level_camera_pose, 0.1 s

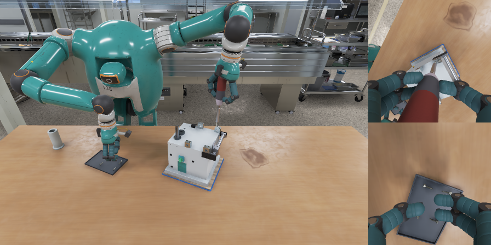R -280 563 629, 0 100 0, -2 0 -100, 13, tips 0 -16 129, 12 14 131, -12 14 130. L 129 316 652, -8 99 13, 54 16 -83, 21, tips 0 20 129, 12 -17 130, -12 -20 130. Base. Camera 607, 0 54 84, 100 0 0
R430641407500600500498500400013t500500500i500500500m500500500 L532579413492599513554516417021t500500500i500500500m500500500 B500500500

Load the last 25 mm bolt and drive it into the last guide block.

R430641407500600500498500400012 L532580413492599513554516417006t500488493i500511494m500510496
